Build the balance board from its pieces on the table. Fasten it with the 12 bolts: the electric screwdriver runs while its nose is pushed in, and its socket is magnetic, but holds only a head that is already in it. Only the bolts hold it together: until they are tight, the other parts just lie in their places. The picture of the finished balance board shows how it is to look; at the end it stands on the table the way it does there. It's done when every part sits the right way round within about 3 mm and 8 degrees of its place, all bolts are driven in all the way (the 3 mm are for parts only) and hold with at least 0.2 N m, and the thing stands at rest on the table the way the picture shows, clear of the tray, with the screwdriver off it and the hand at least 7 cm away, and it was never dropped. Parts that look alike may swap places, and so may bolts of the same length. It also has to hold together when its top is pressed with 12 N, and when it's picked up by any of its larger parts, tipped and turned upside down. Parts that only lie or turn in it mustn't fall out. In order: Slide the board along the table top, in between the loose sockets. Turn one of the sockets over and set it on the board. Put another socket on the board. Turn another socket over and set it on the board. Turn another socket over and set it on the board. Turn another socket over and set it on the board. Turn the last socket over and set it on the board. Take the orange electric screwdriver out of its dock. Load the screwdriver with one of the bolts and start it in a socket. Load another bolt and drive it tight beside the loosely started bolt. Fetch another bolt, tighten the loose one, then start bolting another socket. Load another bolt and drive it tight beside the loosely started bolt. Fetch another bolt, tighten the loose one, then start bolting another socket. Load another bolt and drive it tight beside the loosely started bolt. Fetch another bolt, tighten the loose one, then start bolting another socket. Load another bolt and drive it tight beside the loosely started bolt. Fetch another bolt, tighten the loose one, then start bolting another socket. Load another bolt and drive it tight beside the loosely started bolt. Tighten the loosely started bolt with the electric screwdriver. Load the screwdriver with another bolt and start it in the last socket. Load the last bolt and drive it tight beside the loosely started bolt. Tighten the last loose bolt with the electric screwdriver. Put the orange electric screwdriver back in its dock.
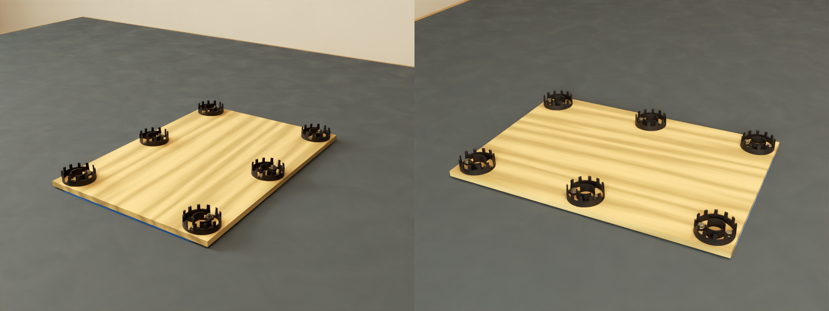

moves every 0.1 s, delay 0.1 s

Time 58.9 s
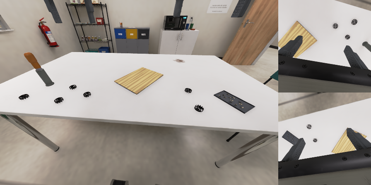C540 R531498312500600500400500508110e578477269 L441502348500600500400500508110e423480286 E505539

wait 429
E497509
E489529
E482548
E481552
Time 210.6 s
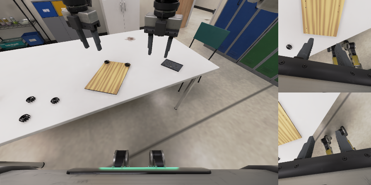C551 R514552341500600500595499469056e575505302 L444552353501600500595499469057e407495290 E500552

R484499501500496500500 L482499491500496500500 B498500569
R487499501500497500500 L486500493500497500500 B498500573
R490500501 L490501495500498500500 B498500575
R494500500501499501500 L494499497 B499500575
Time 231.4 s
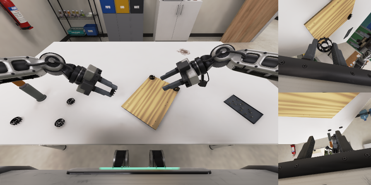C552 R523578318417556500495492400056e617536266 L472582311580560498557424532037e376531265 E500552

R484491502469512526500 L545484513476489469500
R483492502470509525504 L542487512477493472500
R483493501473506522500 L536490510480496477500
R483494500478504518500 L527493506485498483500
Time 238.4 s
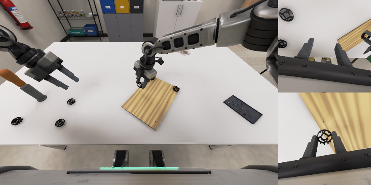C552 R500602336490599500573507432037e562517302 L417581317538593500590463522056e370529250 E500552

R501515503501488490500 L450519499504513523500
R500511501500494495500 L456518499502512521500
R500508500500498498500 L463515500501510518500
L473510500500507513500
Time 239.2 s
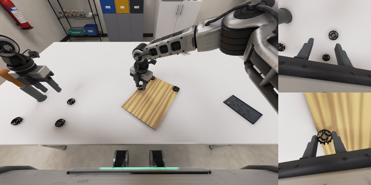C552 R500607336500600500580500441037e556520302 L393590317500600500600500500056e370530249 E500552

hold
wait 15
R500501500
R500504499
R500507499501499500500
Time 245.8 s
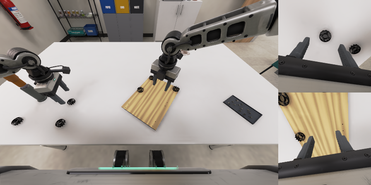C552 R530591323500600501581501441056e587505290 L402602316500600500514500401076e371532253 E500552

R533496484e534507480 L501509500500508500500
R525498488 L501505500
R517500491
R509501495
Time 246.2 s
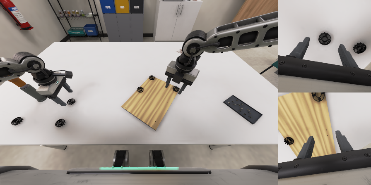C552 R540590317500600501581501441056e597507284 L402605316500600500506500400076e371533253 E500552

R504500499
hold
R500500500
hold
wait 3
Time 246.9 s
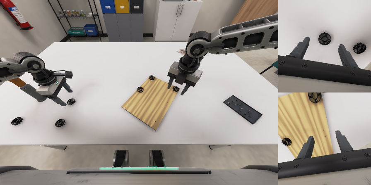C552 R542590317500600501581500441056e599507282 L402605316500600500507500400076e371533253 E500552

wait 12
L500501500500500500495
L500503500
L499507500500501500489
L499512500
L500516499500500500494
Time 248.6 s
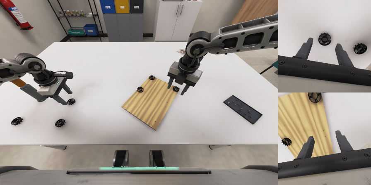C552 R542590317500600501581500441056e599507282 L402606316500600500506500400060e371533254 E500552

L500516499
L500514500
L500510500500501499500
L500505500
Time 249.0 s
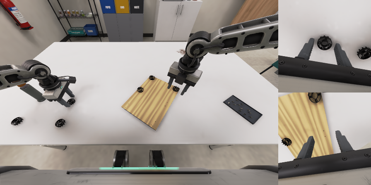C552 R542590317500600501581500441056e599507282 L402613316500600500506500400054e372535255 E500552

L500502500500500500500
L500501500
hold
L500500500500500500473
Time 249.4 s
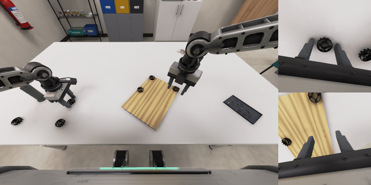C552 R542590317500600501581500441056e599507282 L402614316500600500505500400054e372535255 E500552

hold
hold
hold
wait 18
R499499500500501501500 L500498500
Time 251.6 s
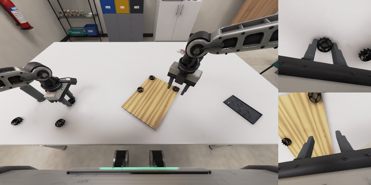C552 R542590317500600501581500441056e599507282 L402614316500600500505500400037e372535255 E500552

R497498500499505505500 L500495499
R494497500499510510500 L502490499500499499500
R490495500498516515500 L506485500500496497500
R485492500496522521500 L513480501499491494500
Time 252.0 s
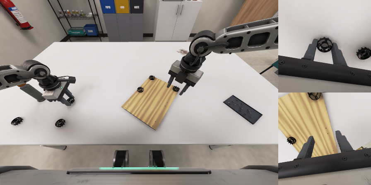C552 R539588317486599500571510430056e604509279 L403610316502600500508500400037e371535254 E500552

R482491500493526526500 L521475501498484489500
R480490501490528528500 L531472502497477484500e499493498
R480489502486527528500 L541471502495472480500
R480488502483525529500 L548472502491469477500
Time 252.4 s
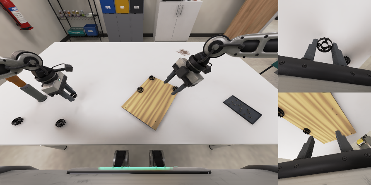C552 R532585317452588500535519408056e611515273 L414600317521598500534492406037e371533253 E500552

R481489502480523529500 L550474502488469475500
R481488502478521529500 L551476501485470475500
R481488502476519529500 L551478501482471476500
R482489502474516529505 L552479502480472476500e503501508
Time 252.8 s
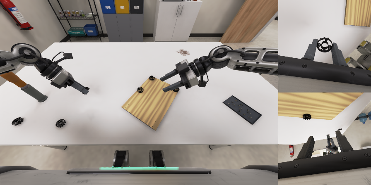C552 R524578323416554499495490401056e618528273 L440587321559581499565452441037e374532259 E500552

R482490501473513529500 L554480502477474476500
R482490501473510527500 L554481502475477476500
R481492501475506524500 L554482503473479475500
R480494501480503520500 L554485503471482475500e510512519
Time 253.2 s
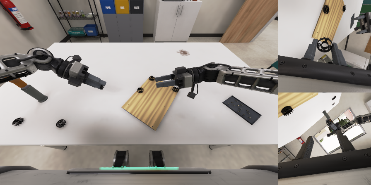C552 R516575324401516499493448415061e616540275 L464578322584554499553416491037e376536265 E500552

R482496501486502515500 L553489502470485476500
R485498501491501509500 L552493502469487477500
R489500500 L551497501469490477500
R493500500 L546498502472494479500
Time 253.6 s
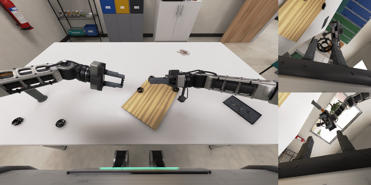C552 R509573324400500500500436423061e612546278 L488574323598520500519411541037e384545275 E500552

R498500500500500500500 L539498501477496483500
L529498500484498488500
R500500500 L518498500491499493500
L509499500496500497500
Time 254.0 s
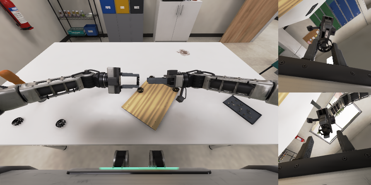C552 R508573324400500500500436423061e612546278 L500573323600501500501422563037e390554279 E500552

L504500500
L501500500500500500500
hold
hold
hold
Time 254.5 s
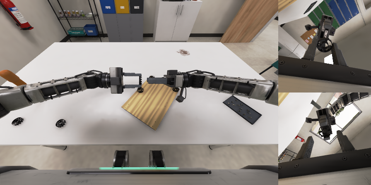C552 R508573324400500500500436423061e612546278 L502573323600500500500424564037e392555280 E500552

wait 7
R499500500500500500503
R496500500
R492500500500500501491
R487500499
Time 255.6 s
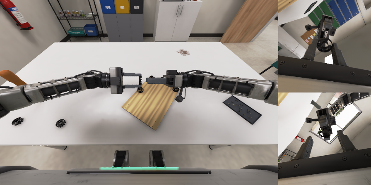C552 R507573324400500500501436423062e611547279 L502573323600500500500423564037e392555280 E500552

R485500499499501500491
R487500500
R490499500500500500500
R493500501
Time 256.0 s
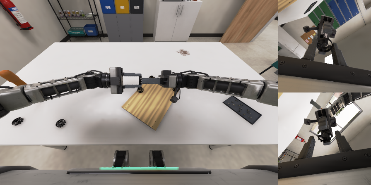C552 R501573324400500500500435424053e609549281 L502573323600500500500423564037e392555280 E500552

R495500500
hold
R499500500500500500503
R500500500500500500474
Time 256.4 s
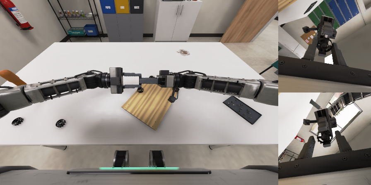C552 R500573324400500500500435424054e608549282 L502573323600500500500423564037e392555280 E500552

hold
hold
hold
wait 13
L500500500500500500519
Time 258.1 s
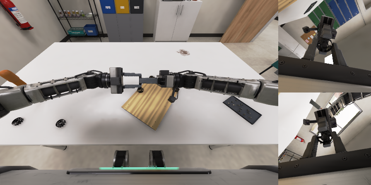C552 R500573324400500500500435424037e608549282 L502573323600500500500423564037e392555280 E500552

hold
hold
hold
R501500501 L498500500
R503500501 L495500499
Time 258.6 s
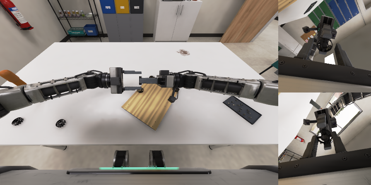C552 R500573324400500500500435424037e608549282 L502573323600500500500423564056e392555280 E500552

R506501499503500498500 L490500499501500501500
R510503498507500494500 L485500499503500502500
R514506497512499489500 L479500497507500506500
R517510496517498483500 L473500495512501511500
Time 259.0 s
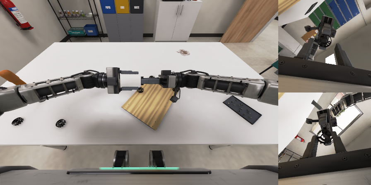C552 R503574324400506500496441419037e611545280 L496573323600503500502421562056e387552276 E500552

R518513495522495478500 L470500492518503516500
R520516495526492474500 L469500489523505521500
R521518495527489471500 L467502488526508525500
R521518495527486471500 L465504489527511526500
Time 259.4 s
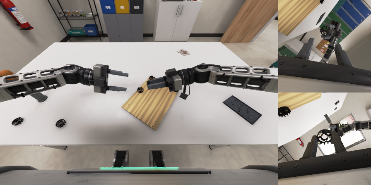C552 R510579322406535500489471405037e614535279 L485573320597525500523411540056e381542271 E500552

R521519495525482471500e491458508 L464507489526514527500
R521520495523480471500 L465509488524516527500
R522520495520478471500e487475509 L465511488523519527500e495483489
R522519495518476471500e489491509 L464511488521522527500
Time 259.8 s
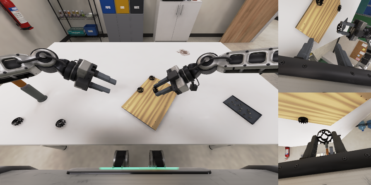C552 R519590314434575500515513402037e608517277 L466578309576565500565425490056e373530259 E500552

R522519497515474471500e487497512 L464512488518524527500
R522519497513472471500e481494517 L464513488516525528500
R520519497509473473500 L464514488513527527500
R518518497506476476500e478499519 L463514488510529527500
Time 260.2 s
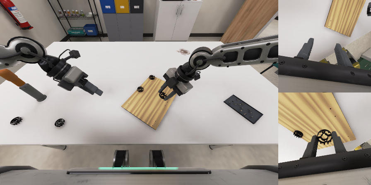C552 R528596313468595500554518418037e603514281 L451581305547588500577459452056e372527257 E500552

R514518498503481481500 L465515488507527525500
R509516499501486487500 L472513490504524522500
R505513499501492492500 L479510493502518517500
R502510499501497497500e498509504 L486507496501512512500
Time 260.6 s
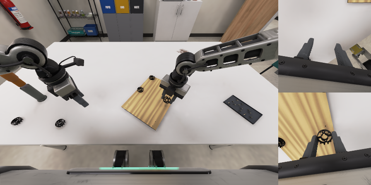C552 R534605311498600500580501440037e594514289 L435588300508600500557495418056e373526258 E500552

R501506499 L492504498500507507500
hold
hold
hold
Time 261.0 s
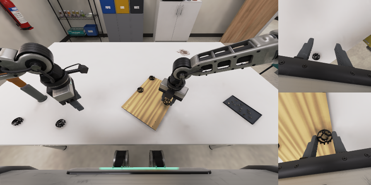C552 R535608311500600501581501441037e594517289 L432590299500600500550500413056e373526259 E500552

hold
L500500499500501500500
hold
L500500500
hold
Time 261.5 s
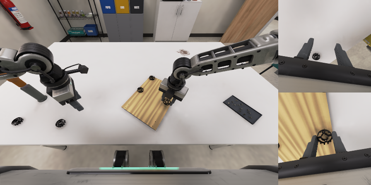C552 R535608311500600501581501441037e594517289 L432590299500600500549500413056e373526259 E500552

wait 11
R500503500
R500506499499500499500
R500508499
R500508500
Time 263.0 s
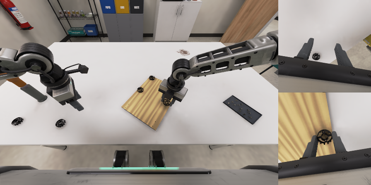C552 R535610311500600500581499441037e594518290 L432590299500600500549500413056e373526259 E500552

R500507500
R500506499
hold
R500502500
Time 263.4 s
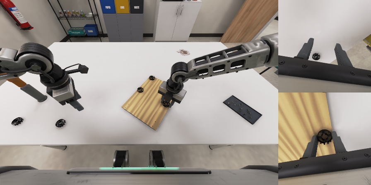C552 R535613311501600500581499441037e593520290 L432590299500600500550500413056e373526259 E500552

hold
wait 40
R500501500500500500519
hold
hold
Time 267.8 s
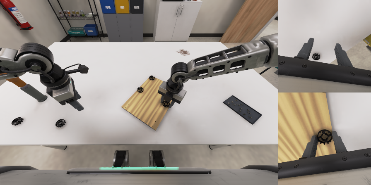C552 R535613311500600500581500441056e593520291 L432590299500600500550500413056e373526259 E500552

hold
hold
R500498500 L497500502500497500500
R500495500 L491500505500494500500
R501489501 L482500510500488500500
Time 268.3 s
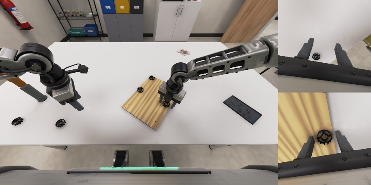C552 R535612311500600500581500441056e593520290 L431590300500600500552500415056e373526258 E500552

R502483501 L473500515500482500500
R505477503 L465503514500476500500
R509470507 L459506509500472500505
R512467508 L460510497500470500500
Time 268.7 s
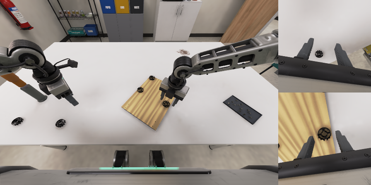C552 R536605312500600500581500441056e595516288 L421591305500600500572500430056e371527253 E500552

R514469509 L465514483500469500515
R512476508 L473516472500470501500
R508484506 L482518465500472501505
R505492504 L489518465500476500500e498509461
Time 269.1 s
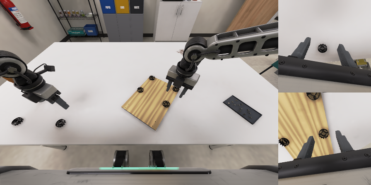C552 R542592315500600500581500441056e601511283 L405596299500600499595500470071e368530238 E500552

R502497501e500497498 L494517470500482500500
L498513481500489500500
L499510491500495500500
L499507497500498500500
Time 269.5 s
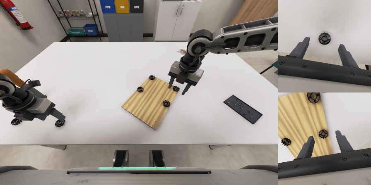C552 R543589316500600500581500441056e601509281 L402603286500600500600500498076e367532225 E500552

hold
hold
hold
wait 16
L500501500500500500495
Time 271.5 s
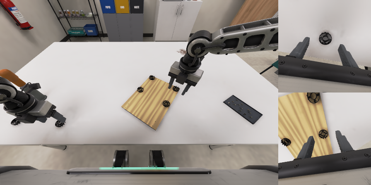C552 R543589316500600500581500441056e601510282 L402605285500600500600500500076e367532225 E500552

L500504500
L500507500500500500486
L500512501
L500517501500500500494
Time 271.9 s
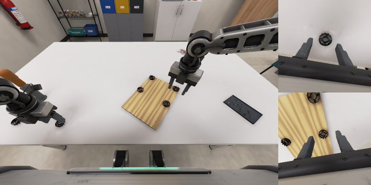C552 R543589316500600500581500441056e601510282 L402607285500600500600500500060e367532225 E500552

L501516500
L501513500
L501508500
L500504500
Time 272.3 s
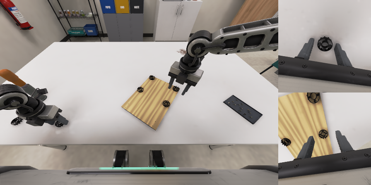C552 R543589316500600500581500441056e601510281 L402614286500600500600500500054e367532229 E500552

hold
hold
L501500500500500500473
hold
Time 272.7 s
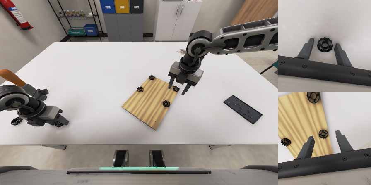C552 R543589316500600500581500441056e601510282 L402614286500600500600500500049e367532229 E500552

hold
hold
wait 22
R498500500500503502500 L500498500
R496499500500507505500 L500495499
